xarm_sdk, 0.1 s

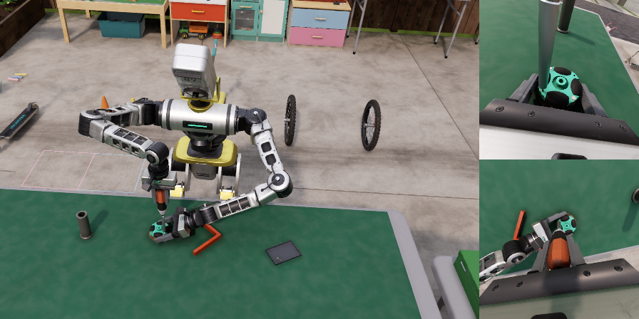R 433 -76 205, 0 0 -100, 0 -100 0, 30. L 409 -99 16, 11 -89 -44, -99 -12 0, 78. Base. Camera 1525 248 1286, -78 -4 -62, -9 99 5
right.set_servo_cartesian([433.0, -75.8, 204.8, -179.9, 0.1, 0.0])
right.set_gripper_position(234)
left.set_servo_cartesian([409.5, -99.3, 15.6, -179.4, -63.8, -83.6])
left.set_gripper_position(605)
base.move(0.0, 0.0, 0.0)

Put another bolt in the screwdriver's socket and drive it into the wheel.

right.set_servo_cartesian([431.6, -75.5, 205.8, -179.9, 0.1, 0.0])
right.set_gripper_position(0)
left.set_servo_cartesian([409.5, -99.3, 15.6, -179.6, -63.9, -83.4])
left.set_gripper_position(528)
